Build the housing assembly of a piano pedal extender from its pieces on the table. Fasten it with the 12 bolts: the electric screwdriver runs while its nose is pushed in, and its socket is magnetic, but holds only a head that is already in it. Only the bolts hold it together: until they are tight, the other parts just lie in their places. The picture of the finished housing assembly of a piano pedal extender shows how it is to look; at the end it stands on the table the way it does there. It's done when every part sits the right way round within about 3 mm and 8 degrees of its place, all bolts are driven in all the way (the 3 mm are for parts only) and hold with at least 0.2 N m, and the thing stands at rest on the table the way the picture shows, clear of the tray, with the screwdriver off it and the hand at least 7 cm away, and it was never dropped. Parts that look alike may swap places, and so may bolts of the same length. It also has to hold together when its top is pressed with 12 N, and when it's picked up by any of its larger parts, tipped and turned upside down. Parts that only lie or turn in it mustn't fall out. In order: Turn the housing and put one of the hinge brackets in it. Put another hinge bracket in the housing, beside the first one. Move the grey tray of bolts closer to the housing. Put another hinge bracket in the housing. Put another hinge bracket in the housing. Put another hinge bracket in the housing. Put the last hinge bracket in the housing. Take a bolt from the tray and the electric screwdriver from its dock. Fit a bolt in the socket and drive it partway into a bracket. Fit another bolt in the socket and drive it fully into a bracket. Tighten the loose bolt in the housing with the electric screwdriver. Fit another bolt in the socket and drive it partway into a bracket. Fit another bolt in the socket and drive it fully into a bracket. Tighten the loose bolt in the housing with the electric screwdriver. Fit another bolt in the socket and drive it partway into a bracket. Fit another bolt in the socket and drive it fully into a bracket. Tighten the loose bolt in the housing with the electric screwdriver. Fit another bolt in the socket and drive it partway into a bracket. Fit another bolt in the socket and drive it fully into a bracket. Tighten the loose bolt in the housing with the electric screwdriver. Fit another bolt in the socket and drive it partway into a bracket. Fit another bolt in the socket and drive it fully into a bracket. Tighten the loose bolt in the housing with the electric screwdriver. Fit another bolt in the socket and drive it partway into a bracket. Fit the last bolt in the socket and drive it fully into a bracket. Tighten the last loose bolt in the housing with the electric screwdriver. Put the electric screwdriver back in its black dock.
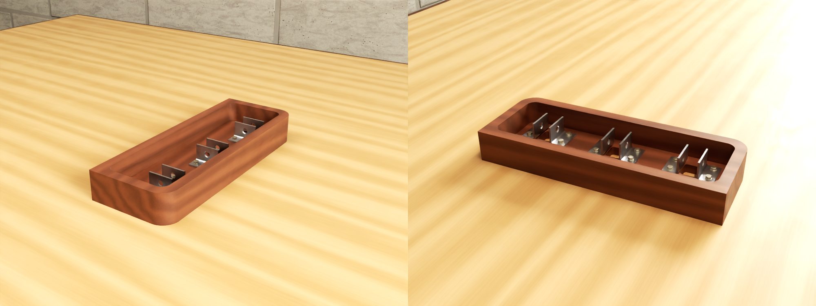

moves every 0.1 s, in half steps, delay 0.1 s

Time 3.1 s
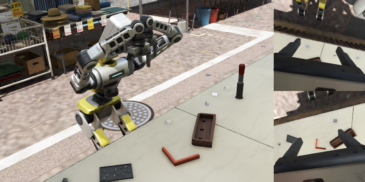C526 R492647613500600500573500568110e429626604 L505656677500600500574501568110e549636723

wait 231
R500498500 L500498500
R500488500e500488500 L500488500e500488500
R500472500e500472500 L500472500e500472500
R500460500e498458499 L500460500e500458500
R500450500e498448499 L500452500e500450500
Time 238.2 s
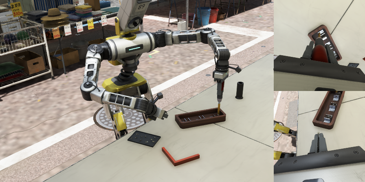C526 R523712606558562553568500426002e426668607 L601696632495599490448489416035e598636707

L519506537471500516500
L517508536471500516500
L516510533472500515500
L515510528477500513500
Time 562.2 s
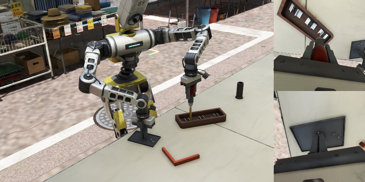C526 R492733587500600500589500455002e425657605 L558694620501600498421500438034e586626685

L500504500
hold
hold
hold
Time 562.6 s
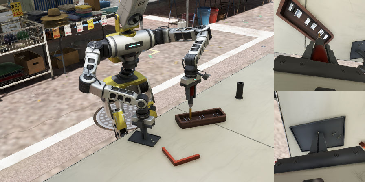C526 R492733587500600500589500455002e425657605 L558695620501600498421500438034e586626685

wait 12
L498498499
hold
L498500499
L497504501
hold
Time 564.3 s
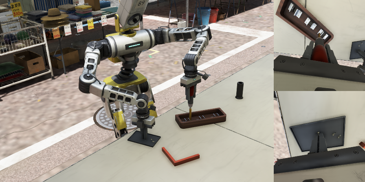C526 R492733587500600500589500455002e425657605 L558695620501600498421500438034e586626685

L500502500502500501500
L500502500502500501500
R500502500
hold
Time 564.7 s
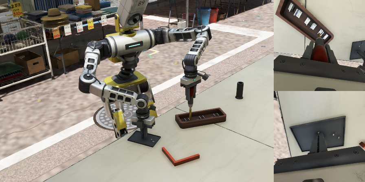C526 R492733587500600500589500455002e425657605 L558696619501600499422500438034e586626685

hold
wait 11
R500498500 L500504500
R499490502 L500506500
R504478505504502497500 L500510500
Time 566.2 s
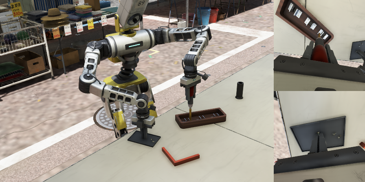C526 R492733587500600500589500455002e425657605 L558696620501600499422500438034e586626685

R514466507510504489500 L500514500
R528462515519508481500 L500516500
R546460524528514472500 L500514500
R559462533539518464500 L500514500
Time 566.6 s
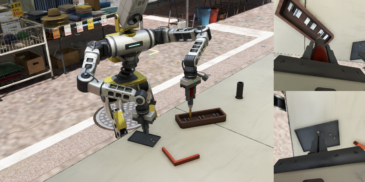C526 R497725590511599510587496450002e423655604 L558697619501600499422500438034e586627685

R566464537547520462500
R568466538551520459500
R569468541553518460500
R564472538551516463500
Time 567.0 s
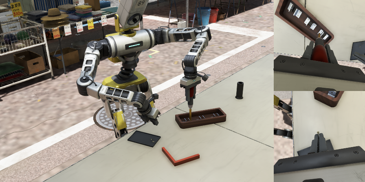C526 R511717599542582539576492436002e423661606 L558697619501600499422500438034e585627684

R556478532546514468500
R543484525537512477500
R530490516526508484500
R518494509514504491500
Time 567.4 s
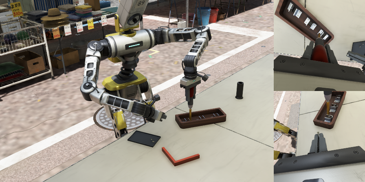C526 R523712605562554557568499427002e427671610 L558697619501600499422500438034e585627684

hold
R502500501501500498500
L500508500
L501504503499500502500
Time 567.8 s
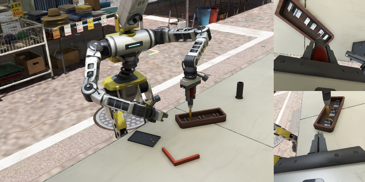C526 R523712606564551558567499426002e427672610 L558697619501600499422500438034e585627684

L506496505497500505500
L513496514492500511500
L524504524483500520500
R500500500 L530506529477500526500
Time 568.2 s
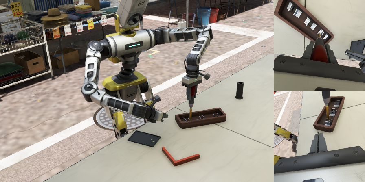C526 R523712606564551558567500426002e427672610 L560696621495600493422492438034e588627689

L532508530478500529500
L531512527479500527500
L528514528480502526500
L524512524482502522500
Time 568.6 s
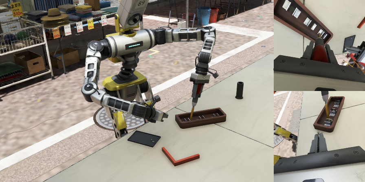C526 R523712606564551558567500426002e427672610 L567698628474593475427464442034e598634708

L517510516487500516500
L511502510493500510500
L505492503497500505500
L503486499
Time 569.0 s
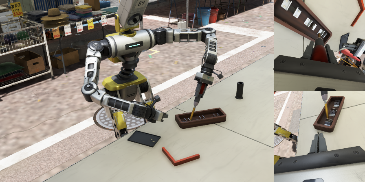C526 R523712606564551558567500426002e427672610 L570699631464587466431451446034e601639720

L501484498
L500488500
L500492500
hold
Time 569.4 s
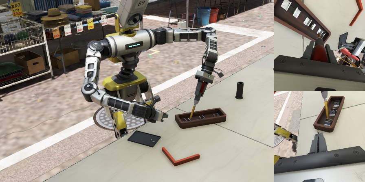C526 R523712606564551558567500426002e427672610 L570697631464587466431451446034e601638720

hold
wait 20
L500494500
L501486503
L499474502
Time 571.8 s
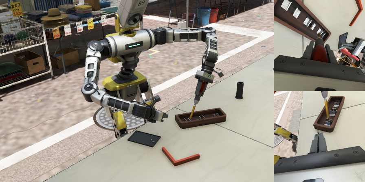C526 R523712606564551558567500426002e427672610 L570697631464587466431451446034e601638720

L494462499502496501500e500480500
L477452492505490503500
L459446488507486504500
L440450480511480506500
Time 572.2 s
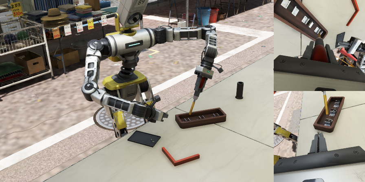C526 R524712606564551558567499426002e427671611 L568689630464587466434451443034e601634719

L428450474512474507500
L419454469513470505500e481458442
L416460467513468505500
L419468469512470507500
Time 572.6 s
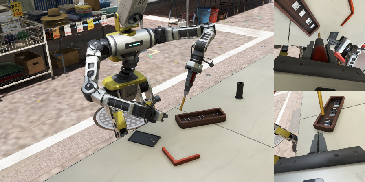C526 R523712606564551558567500426002e427672610 L551678624468589468450456426034e597625706

L427478471512474507500
L444492477509480505500
L459500483505486503500
L477504492
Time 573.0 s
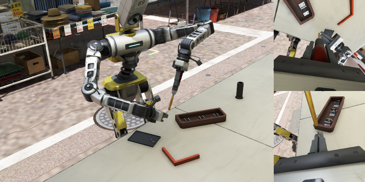C526 R523712606564551558567500426002e427672610 L537674619470591470465460415034e592621696

L490506497
hold
hold
hold
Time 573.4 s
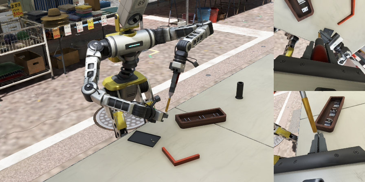C526 R523712606564551558567500426002e427672610 L534676618470591470467461414034e590621694

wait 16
L504502497
L509506496
L509506496
hold
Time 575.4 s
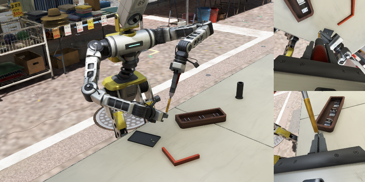C526 R523712606564551558567500426002e427672610 L535677617470591470467461414034e590622694

L499500497
L496504498
L496506498
hold
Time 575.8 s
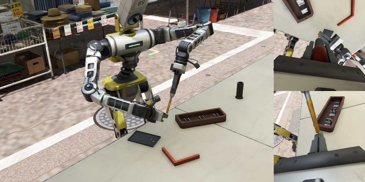C526 R523712606564551558567500426002e427672610 L535678616470591470467461414034e590622693

L500500500
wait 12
R500498500
hold
hold
hold
hold
hold
hold
R500498500500500500515
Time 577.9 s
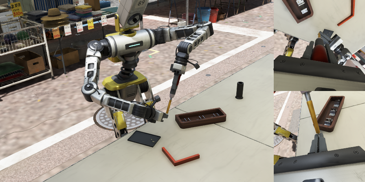C526 R523712606563552558567500426002e427672610 L535678616470591470467461414034e590622693

R500498500500500500512
hold
hold
hold
hold
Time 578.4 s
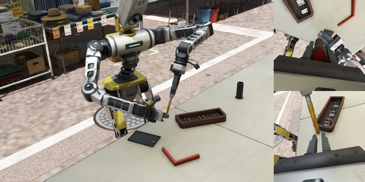C526 R523712606563551558567500426014e427672610 L535678616470591470467461414034e590622693

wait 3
R497500501 L500496500
R495498497 L502494501
R490494493 L503488504
R483490484499502506500 L512486504502500496500
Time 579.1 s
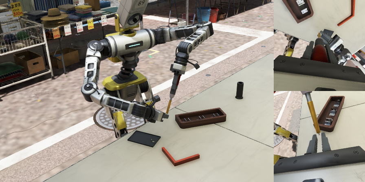C526 R523712605563552558567500426014e427672610 L535678616470591470467461414034e590622693

R476492476498508517500 L520486504506502492500
R471502469497516532497 L533494502510506485500
R468514467495524549507 L547504497515510481500e484484483
R463524463491534561500 L556516496519512476500
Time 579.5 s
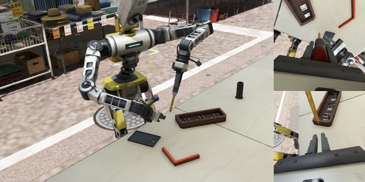C526 R518711601559560553562507422011e424667608 L540676617475594475463467413034e590620693

R461530462487542568500 L563524492521512473500
R459534458483548568500 L560532493520512474500
R459538458478554563500 L552540496518510478500
R460538461475554557500e530460491 L538540497514508482500
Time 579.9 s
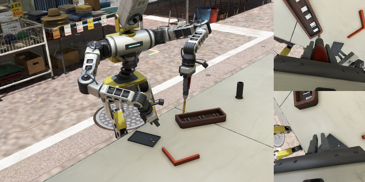C526 R509718592535588531528522406011e425657605 L552681615492599492451489414034e585619686

R464538465473550551500 L524538497508506489500
R472536472475540539500 L513534498
R481534481483528525500 L505530498501500498500
R488532489490518515500 L500520500
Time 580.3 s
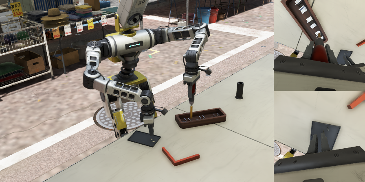C526 R502726584506600505486506401011e432651603 L559690615501600499446500416034e582622682

R493530496 L497512501
R497522501
R499514502
R500508500 L500498500
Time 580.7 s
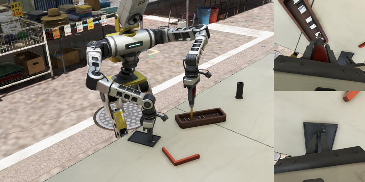C526 R500732583500600500478500402011e435653604 L558694615501600499446500416034e582624681

hold
hold
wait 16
R500502500500500500497
hold
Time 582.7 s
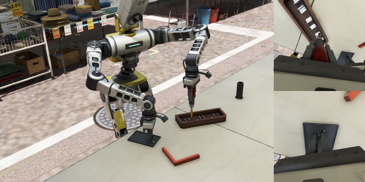C526 R500733583500600500478500402011e435654604 L558694615501600499447500415034e582624681

R501502503500500500497
hold
hold
hold
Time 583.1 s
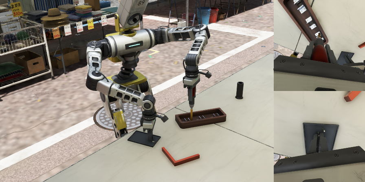C526 R500733583500600500478500402006e435654604 L558694615501600499447500415034e582624681

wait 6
R499500502
R500500504
R501500507500500500505
hold
hold
hold
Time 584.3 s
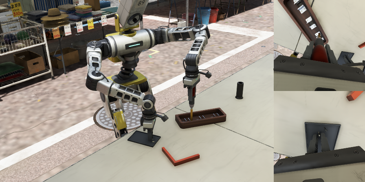C526 R500733584500600500478500402011e435654604 L559694615501600499447500415034e582624681

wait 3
R503500499
R507500499
R514500498
R519500499
R517500498
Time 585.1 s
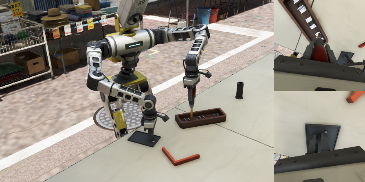C526 R502733584500600500478500402011e437654604 L558694615501600499447500415034e582624681

R513502498
R508502497
hold
hold
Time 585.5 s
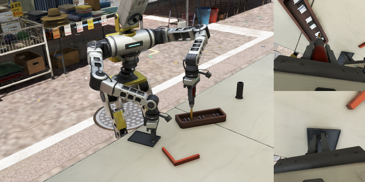C526 R504733583500600500478500402011e440654605 L558693615501600499447500415034e582624681

hold
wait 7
R500502500500500500497
hold
R500502500500500500497
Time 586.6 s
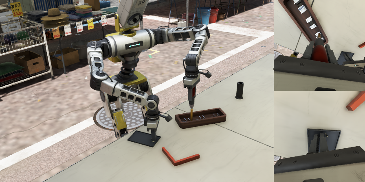C526 R505733583500600500478500402006e440654605 L558694615501600499447500415034e582624681

hold
hold
hold
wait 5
L499500502
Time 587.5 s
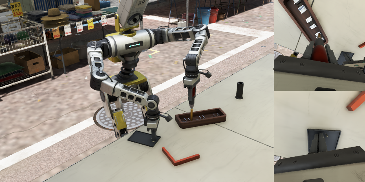C526 R505733583500600500478500402002e440654605 L558694615501600499447500415034e582624681

L499504502
L501508503
L502506501
L500502500
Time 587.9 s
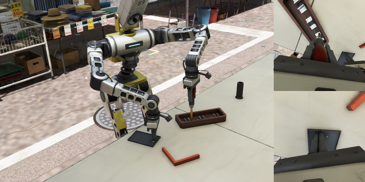C526 R505733583500600500478500402002e440654605 L559695615501600499447500415034e583624682

hold
hold
hold
hold
